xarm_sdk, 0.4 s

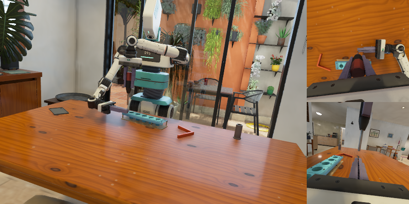R 520 42 105, 8 100 0, 100 -8 0, 3. L 520 49 265, -1 0 -100, 2 -100 0, 34. Base. Camera 1725 634 500, -92 -32 -23, -35 93 10
right.set_servo_cartesian([520.2, 41.8, 104.7, 127.4, -89.9, 137.8])
right.set_gripper_position(17)
left.set_servo_cartesian([519.6, 49.2, 265.4, -179.7, 0.8, 1.4])
left.set_gripper_position(227)
base.move(0.0, 0.0, 0.0)

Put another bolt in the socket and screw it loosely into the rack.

right.set_servo_cartesian([520.0, 41.8, 104.9, 117.3, -89.9, 147.9])
right.set_gripper_position(36)
left.set_servo_cartesian([520.8, 47.5, 250.1, -179.7, 0.8, 1.4])
left.set_gripper_position(0)
